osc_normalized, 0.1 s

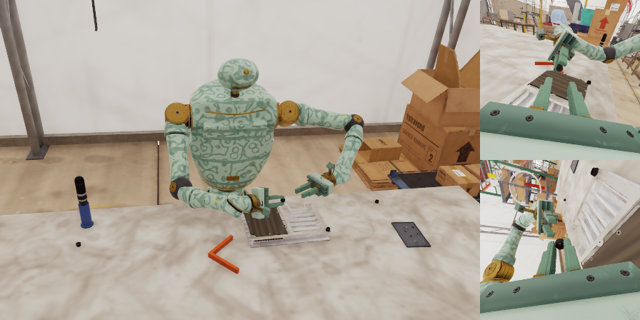R 490 127 135, -35 91 -21, 46 -3 -89, 15. L 452 222 137, 36 -92 -11, -93 -36 -6, 28. Base. Camera 1699 -284 1013, -85 17 -49, 18 98 4

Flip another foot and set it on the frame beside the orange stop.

[0.046, -0.059, -0.026, -0.164, -0.066, 0.006, 1.00, -0.019, 0.085, -0.025, 0.074, 0.045, 0.009, 0.48, 0.000, 0.000, 0.000]
